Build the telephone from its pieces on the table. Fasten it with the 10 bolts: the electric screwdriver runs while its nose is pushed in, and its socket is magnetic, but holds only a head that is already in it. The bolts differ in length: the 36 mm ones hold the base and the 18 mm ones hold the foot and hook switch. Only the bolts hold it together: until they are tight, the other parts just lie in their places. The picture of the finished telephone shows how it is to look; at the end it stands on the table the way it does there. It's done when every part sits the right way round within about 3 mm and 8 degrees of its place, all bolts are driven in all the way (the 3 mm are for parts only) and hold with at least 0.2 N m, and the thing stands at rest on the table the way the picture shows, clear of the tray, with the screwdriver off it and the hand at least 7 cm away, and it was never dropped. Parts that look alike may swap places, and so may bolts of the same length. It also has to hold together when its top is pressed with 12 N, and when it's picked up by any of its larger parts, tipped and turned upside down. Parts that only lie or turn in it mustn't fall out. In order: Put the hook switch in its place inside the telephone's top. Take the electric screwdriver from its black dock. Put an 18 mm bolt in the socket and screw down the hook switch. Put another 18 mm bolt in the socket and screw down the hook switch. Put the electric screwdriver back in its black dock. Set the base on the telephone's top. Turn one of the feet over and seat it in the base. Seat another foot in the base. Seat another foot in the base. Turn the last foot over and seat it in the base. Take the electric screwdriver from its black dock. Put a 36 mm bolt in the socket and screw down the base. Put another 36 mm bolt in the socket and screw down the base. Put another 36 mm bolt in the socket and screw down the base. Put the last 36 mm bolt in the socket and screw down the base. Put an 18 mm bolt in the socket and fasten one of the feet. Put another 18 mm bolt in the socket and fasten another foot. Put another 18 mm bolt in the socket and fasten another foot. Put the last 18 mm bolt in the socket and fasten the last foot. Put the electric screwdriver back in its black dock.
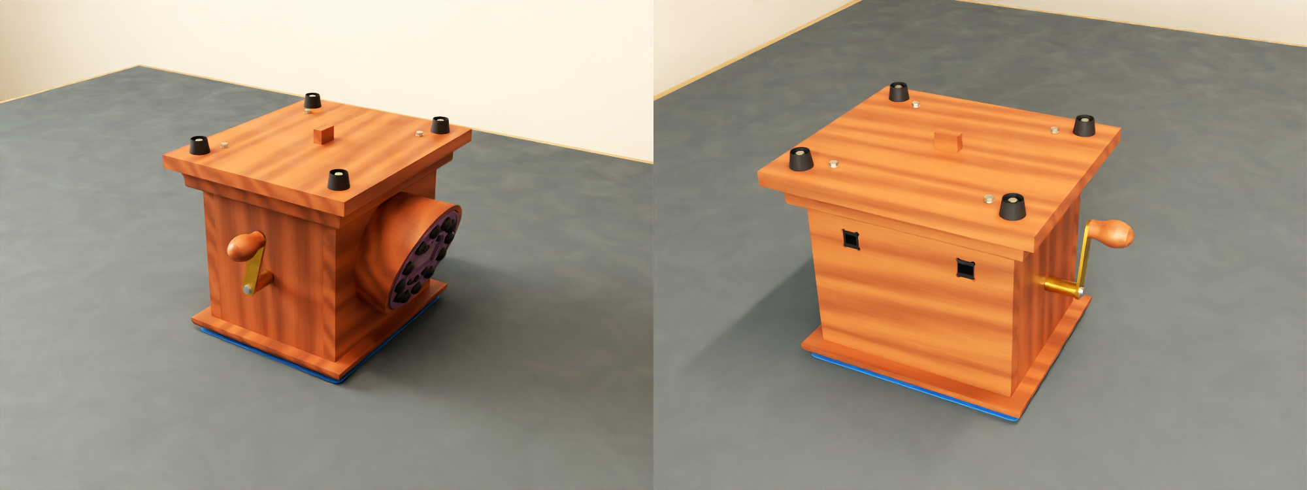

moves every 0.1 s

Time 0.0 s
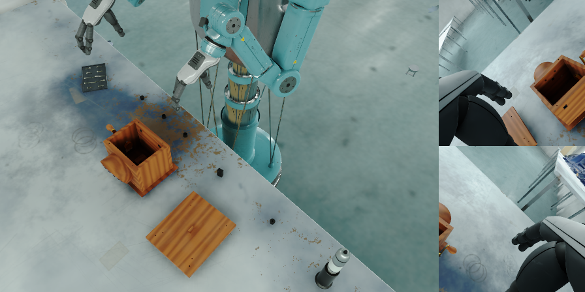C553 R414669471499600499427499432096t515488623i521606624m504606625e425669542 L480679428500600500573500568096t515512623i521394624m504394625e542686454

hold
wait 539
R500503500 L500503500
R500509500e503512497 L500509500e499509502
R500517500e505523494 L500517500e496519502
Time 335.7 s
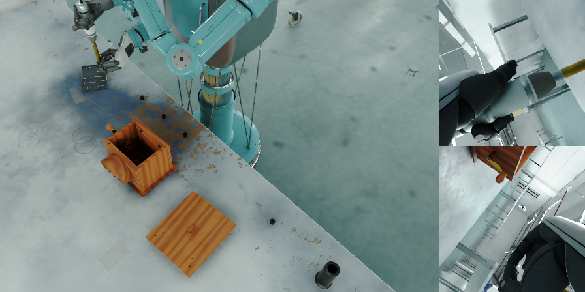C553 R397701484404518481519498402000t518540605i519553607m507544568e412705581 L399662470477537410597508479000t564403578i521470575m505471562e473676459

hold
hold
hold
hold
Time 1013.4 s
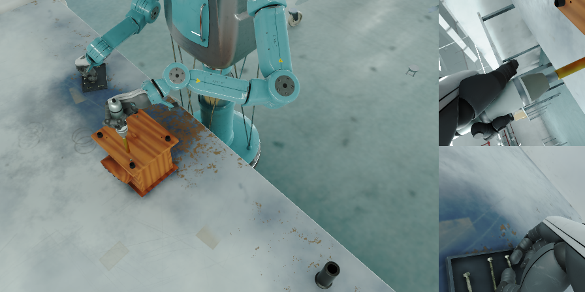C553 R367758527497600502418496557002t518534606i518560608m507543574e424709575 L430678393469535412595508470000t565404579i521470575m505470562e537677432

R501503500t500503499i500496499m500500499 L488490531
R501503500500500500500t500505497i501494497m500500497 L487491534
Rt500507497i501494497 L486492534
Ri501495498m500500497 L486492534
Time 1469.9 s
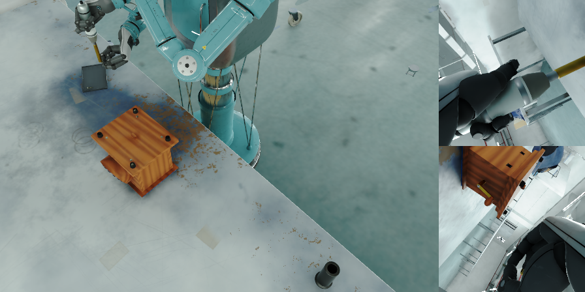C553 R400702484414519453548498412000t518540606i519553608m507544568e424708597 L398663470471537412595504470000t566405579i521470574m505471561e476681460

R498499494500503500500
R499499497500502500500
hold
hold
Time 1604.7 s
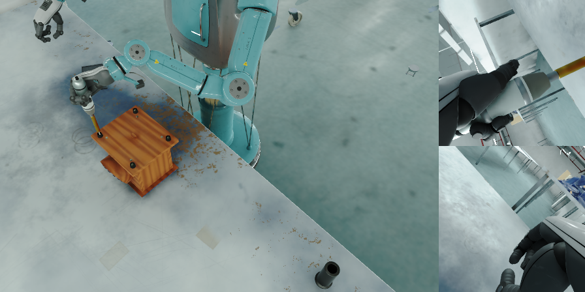C553 R355699510490599487441483421003t518534607i518560608m506543574e388683602 L405677410471537412596504471000t566405579i521470574m505470560e509682438

hold
hold
hold
hold
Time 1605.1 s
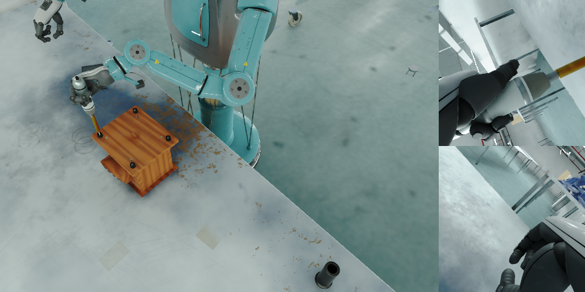C553 R355698510490599487441483421003t518534607i518560608m506543574e388683602 L405677410471537412596504471000t566405579i521470574m505470560e509682438

hold
hold
hold
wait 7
L501497500
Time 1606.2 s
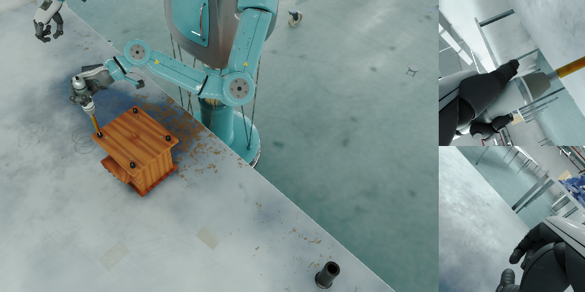C553 R355698510490599487441483421003t518534607i518560608m506543574e388683602 L405677410471537412596504471000t566405579i521470574m505470560e509682438

hold
L500497500
hold
hold
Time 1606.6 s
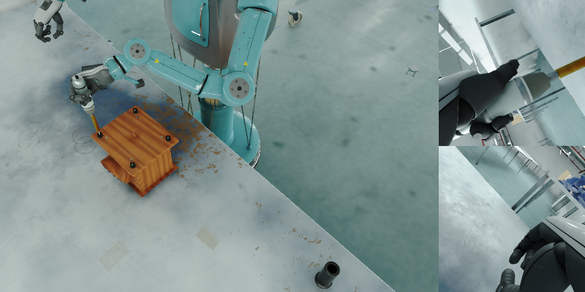C553 R355698510490599487441483421003t518534607i518560608m506543574e388683602 L405676410471537412596504471000t566405579i521470574m505470560e509682437

hold
hold
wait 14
L500500501
hold
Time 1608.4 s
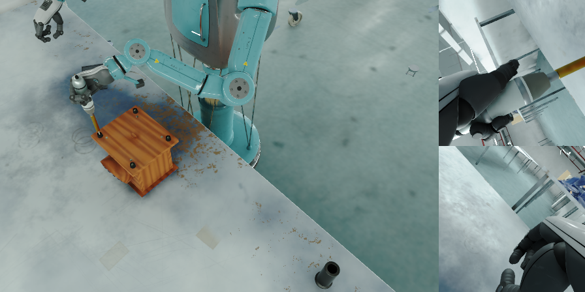C553 R355698510490599487441483421003t518534607i518560608m506543574e388683602 L405676410471537412596504471000t566405579i521470574m505470560e509682438

L500501501
L500501500
L500501500
L500501500
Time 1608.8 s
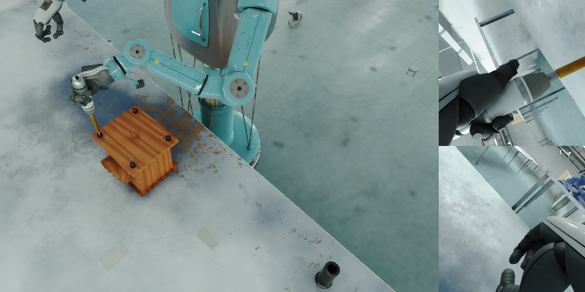C553 R355698510490599487441483421003t518534607i518560608m506543574e388683602 L405677410471537412596504471000t566405579i521470574m505470560e509682438

L500502501
L500502501
L500503500
L500499500
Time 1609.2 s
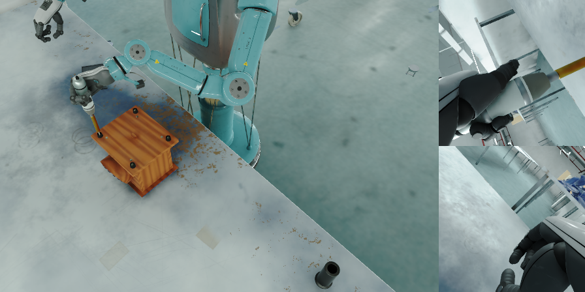C553 R355698511490599487441483421003t518534607i518560608m506543574e388683602 L405677410471537412596504471000t566405579i521470574m505470560e509683438

hold
hold
hold
hold
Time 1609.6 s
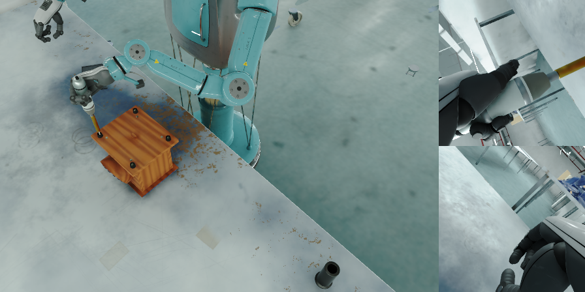C553 R355698510490599487441483421003t518534607i518560608m506543574e388683602 L405677410471537412596504471000t566405579i521470574m505470560e509683438

hold
hold
hold
hold
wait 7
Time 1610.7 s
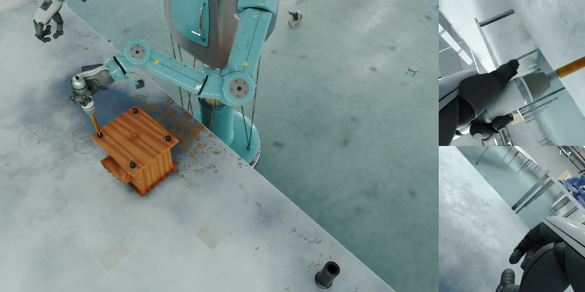C553 R355698510490599487441483421003t518534607i518560608m506543574e388683602 L405677410471537412596504471000t566405579i521470574m505470560e509683438

hold
L500496500
L501494500
L501494500
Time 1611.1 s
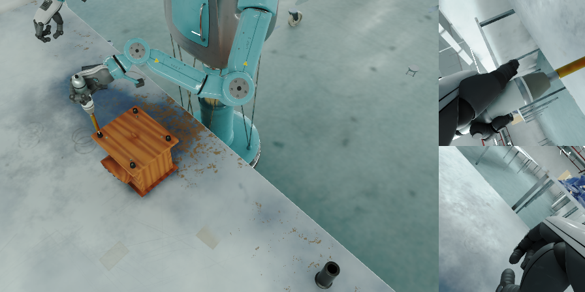C553 R355698510490599487441483421003t518534607i518560608m506543574e388683602 L406676410471537412596504471000t566405579i521470574m505470560e508682437

hold
L500499500
hold
hold
hold
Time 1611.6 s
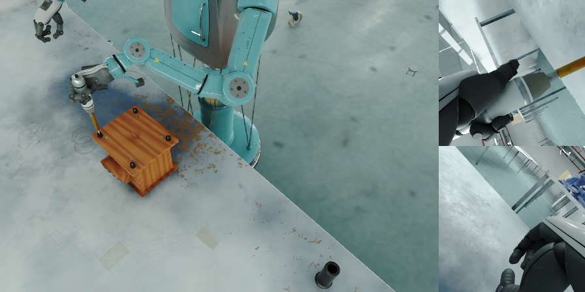C553 R355698510490599487441483421003t518534607i518560608m506543574e388683602 L406675410471537412596504471000t566405579i521470574m505470560e508682437

hold
hold
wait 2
L501499501
hold
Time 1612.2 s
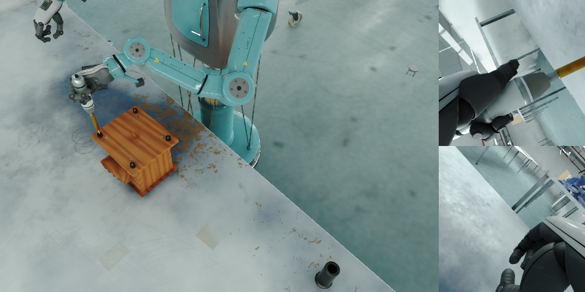C553 R355698510490599487441483421003t518534607i518560608m506543574e388683602 L406675410471537412596504471000t566405579i521470574m505470560e508682437

L503499502
L504498502
L506498503
L507499503
